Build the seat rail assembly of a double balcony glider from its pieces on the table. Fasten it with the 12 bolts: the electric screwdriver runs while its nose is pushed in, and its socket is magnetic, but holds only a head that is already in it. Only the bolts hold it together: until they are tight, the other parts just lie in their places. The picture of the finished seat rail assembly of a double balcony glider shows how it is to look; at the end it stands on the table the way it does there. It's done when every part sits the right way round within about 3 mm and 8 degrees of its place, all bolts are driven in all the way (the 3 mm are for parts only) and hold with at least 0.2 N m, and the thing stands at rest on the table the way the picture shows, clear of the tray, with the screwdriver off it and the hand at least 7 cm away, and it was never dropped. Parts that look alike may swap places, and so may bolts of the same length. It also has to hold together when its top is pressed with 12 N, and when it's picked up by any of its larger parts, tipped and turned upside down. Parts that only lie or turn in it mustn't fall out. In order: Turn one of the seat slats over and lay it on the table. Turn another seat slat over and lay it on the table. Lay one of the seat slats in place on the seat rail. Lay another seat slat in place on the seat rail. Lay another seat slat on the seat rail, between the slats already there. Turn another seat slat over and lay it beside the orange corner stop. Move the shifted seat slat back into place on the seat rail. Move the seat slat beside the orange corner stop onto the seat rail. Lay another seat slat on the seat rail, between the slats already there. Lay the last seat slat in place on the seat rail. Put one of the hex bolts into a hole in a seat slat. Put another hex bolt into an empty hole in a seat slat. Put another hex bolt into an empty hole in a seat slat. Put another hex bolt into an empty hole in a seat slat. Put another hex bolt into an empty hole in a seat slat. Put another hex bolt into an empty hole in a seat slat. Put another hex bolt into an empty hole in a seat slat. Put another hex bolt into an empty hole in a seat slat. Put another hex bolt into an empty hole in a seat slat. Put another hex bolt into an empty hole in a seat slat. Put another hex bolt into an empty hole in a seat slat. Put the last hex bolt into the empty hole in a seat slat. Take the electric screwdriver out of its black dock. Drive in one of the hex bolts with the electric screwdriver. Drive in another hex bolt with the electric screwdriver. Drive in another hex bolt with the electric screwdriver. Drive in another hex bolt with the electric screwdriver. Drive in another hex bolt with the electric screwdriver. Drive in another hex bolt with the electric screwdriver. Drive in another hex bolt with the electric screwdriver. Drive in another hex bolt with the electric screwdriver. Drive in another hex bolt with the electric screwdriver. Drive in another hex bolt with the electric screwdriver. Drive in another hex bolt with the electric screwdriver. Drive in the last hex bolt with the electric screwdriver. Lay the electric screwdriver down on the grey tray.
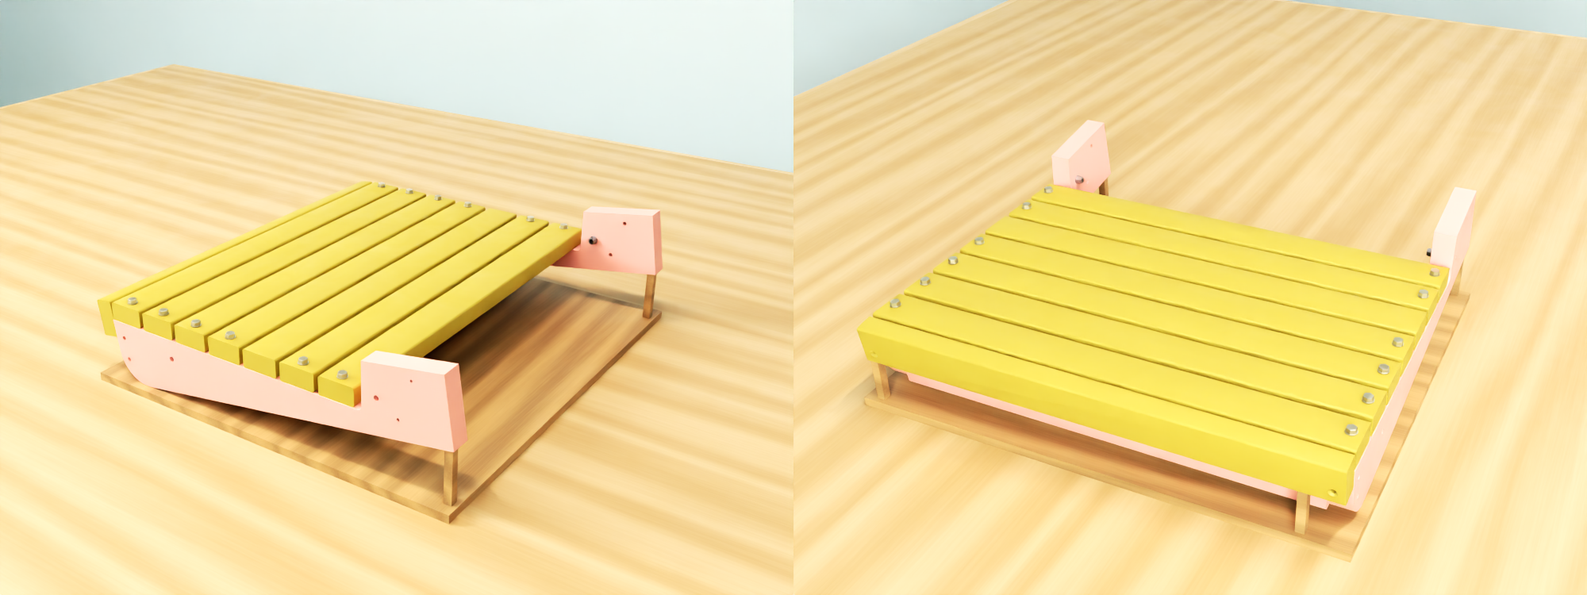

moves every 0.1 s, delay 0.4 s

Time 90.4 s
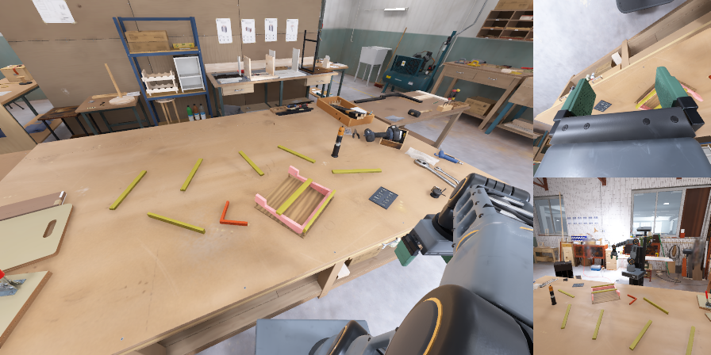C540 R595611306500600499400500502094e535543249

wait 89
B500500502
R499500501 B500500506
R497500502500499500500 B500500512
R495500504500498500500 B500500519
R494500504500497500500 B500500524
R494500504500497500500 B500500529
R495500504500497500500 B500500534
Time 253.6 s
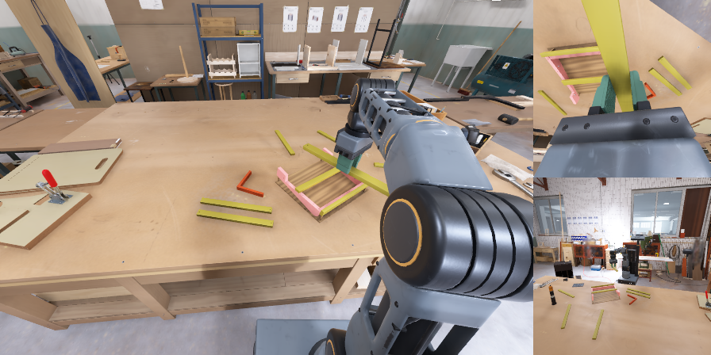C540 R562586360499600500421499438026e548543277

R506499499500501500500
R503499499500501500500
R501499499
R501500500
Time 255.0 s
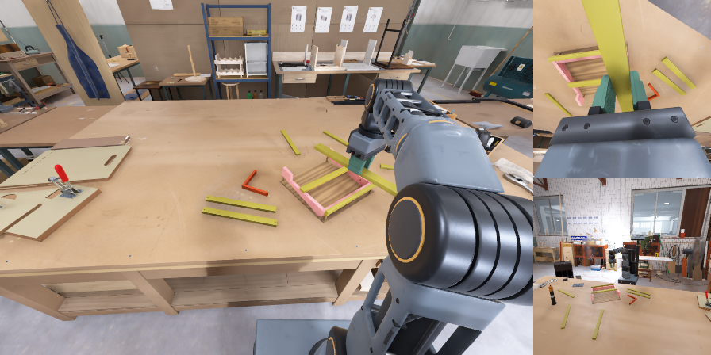C540 R569586359499600500418499443026e549543278

R497500502499499500500 B554501512
B549501509
R501499498 B539500506
R503499498501501500500 B524500504
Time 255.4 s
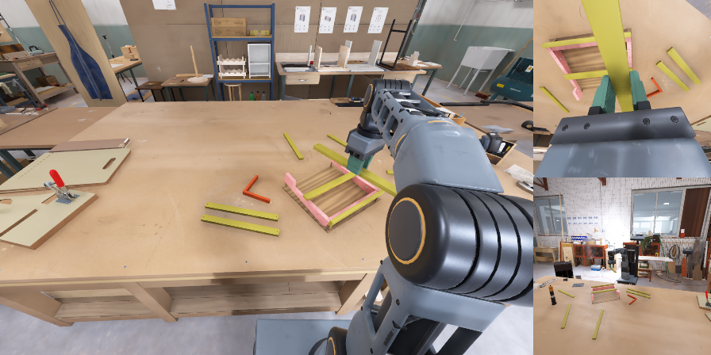C540 R567586360499600500419499442026e549543280

R505498497
R504498497500501500500
R503500499500501500500
R502501501
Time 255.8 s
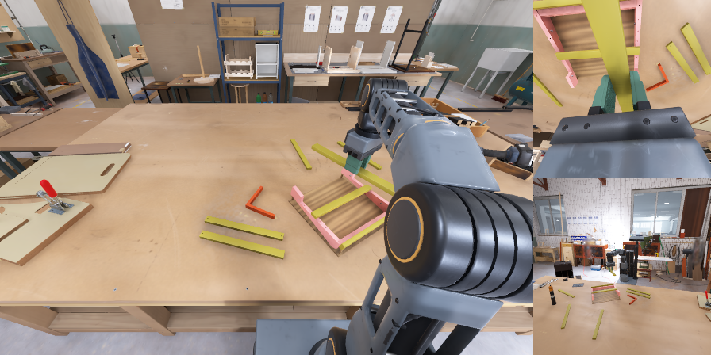C540 R567586359499600500419499441026e549543277

hold
R500499499
hold
hold
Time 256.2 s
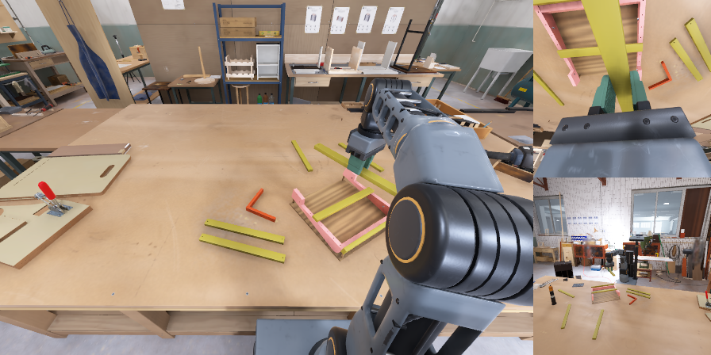C540 R569586359499600500418499443026e549543277

hold
hold
hold
hold
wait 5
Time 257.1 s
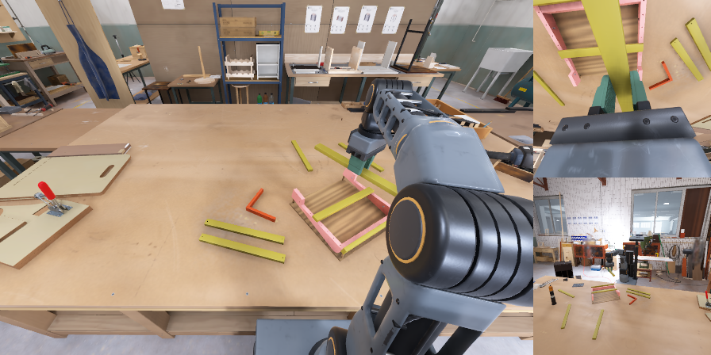C540 R569586359499600500418499443026e549543276

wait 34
R501499500500499500500
R504499502500497500500
R510500504500494500500
R516501506500489500500
R522504508500484500500
R528509510501479499500
R533513511501475499500
R534514512500474499500
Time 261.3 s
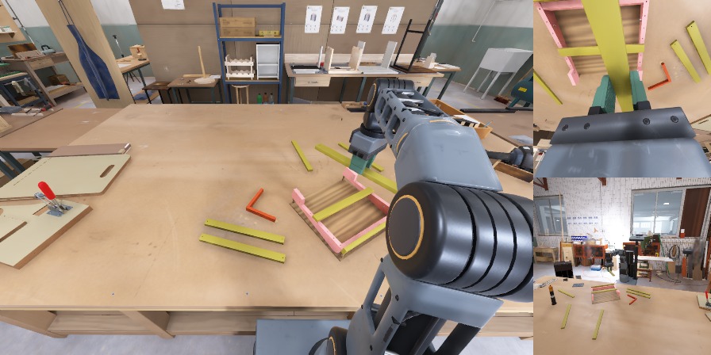C540 R572586360499600500422499437026e551544279

R534517513500474499500
R534521512500474499500
R535524512501474499500
R536525513501474499500
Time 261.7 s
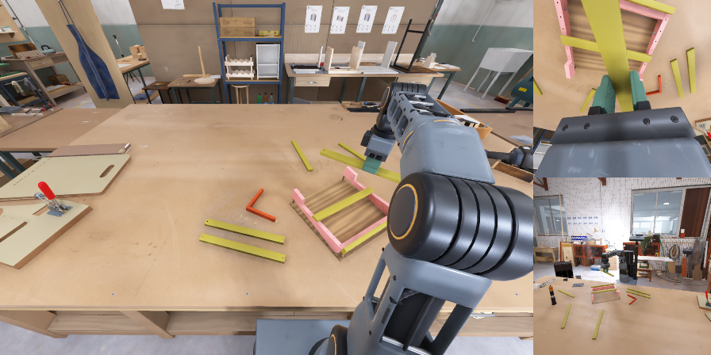C540 R584590365499600500448500415026e556547286

R536525513500474499500
R536525513500474500500
R535525512500475500500
R535525512500475499500
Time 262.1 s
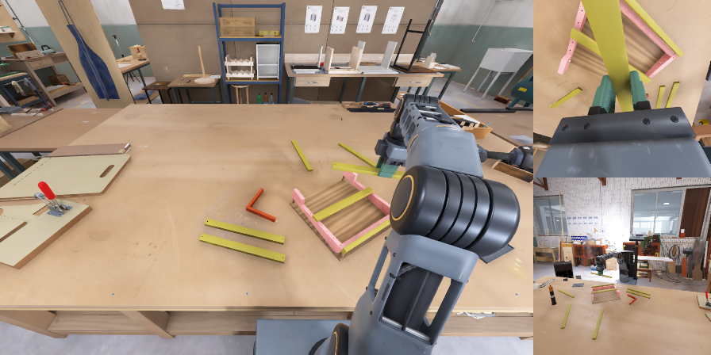C540 R599600370500600500485500401026e563552295

R533524512501477499500
R529522510501482500500
R523517508500487500500
R515512506500492499500
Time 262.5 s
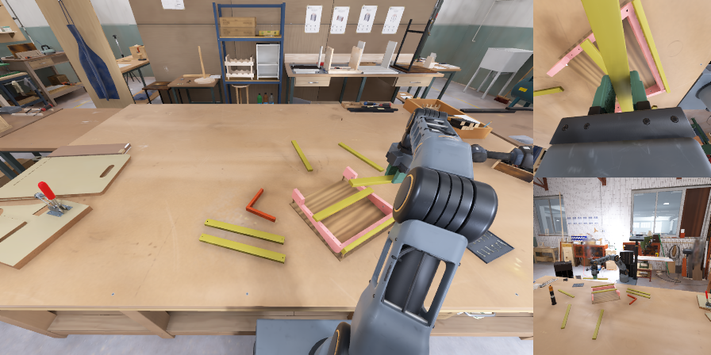C540 R613609375499600499519499402026e570559302

R508507503500496499500
R503502501
hold
R500499500
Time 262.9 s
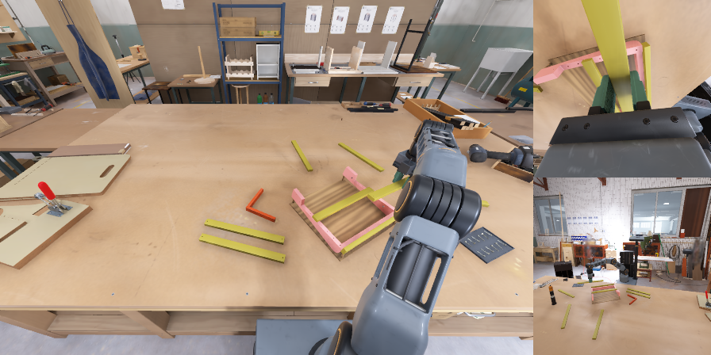C540 R626620379500600499547499412026e580571309

hold
hold
hold
hold
hold
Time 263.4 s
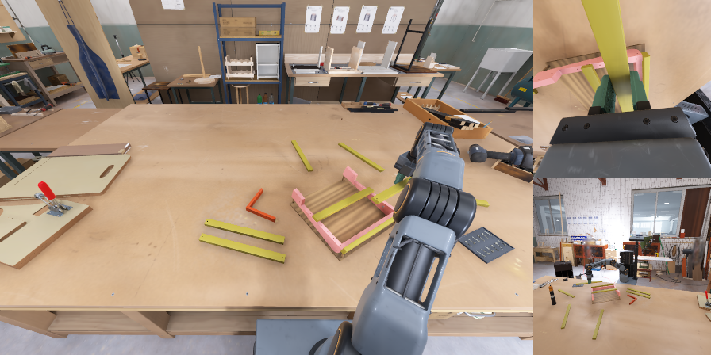C540 R628621380500600499549499413026e580571310

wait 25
R498499499
R495498497
R488497493
R481497489
R473500485
R467504481
R464509479
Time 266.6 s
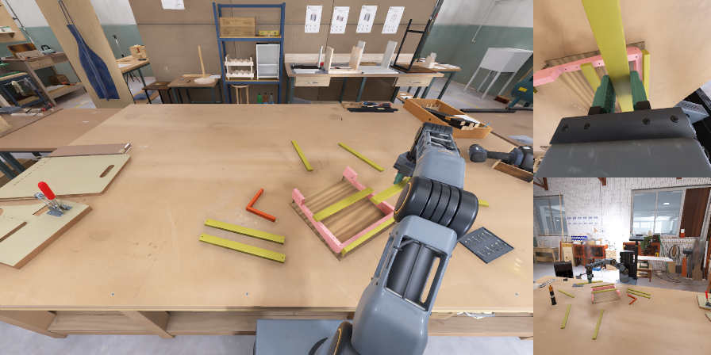C540 R625620378500600499549499413026e578568308

R465512479
R466515480500500501500
R466518481
R469521483
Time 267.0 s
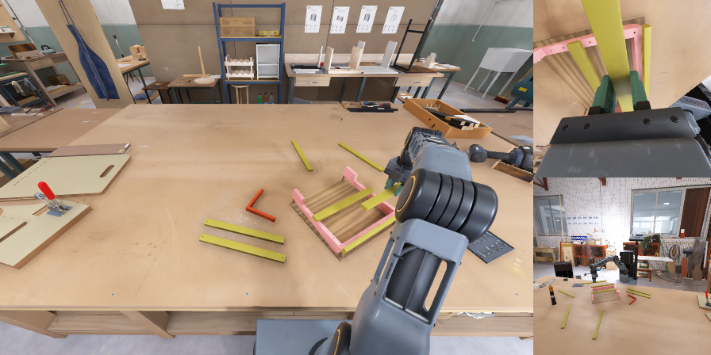C540 R614622372501600500549499413026e572559302

R475522486
R483521490
R489519494
R494514497
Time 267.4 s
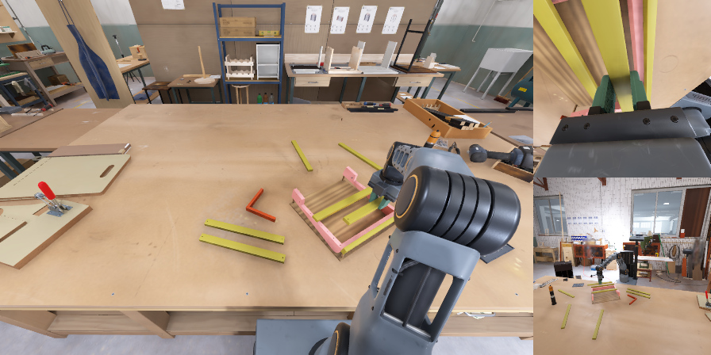C540 R599629364500600500549500413026e563551293

R498509499
R500505500
hold
hold
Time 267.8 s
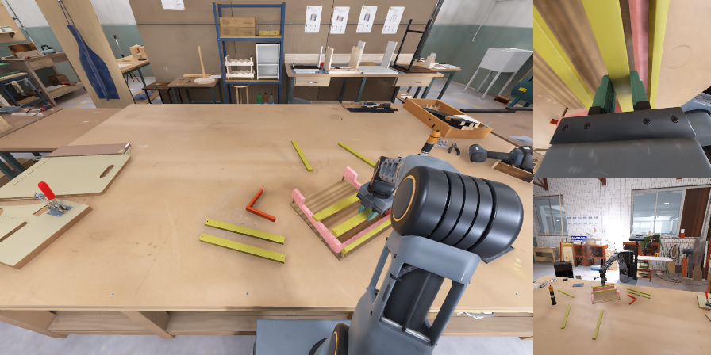C540 R592639360500600500549500413026e560550291

hold
hold
hold
hold
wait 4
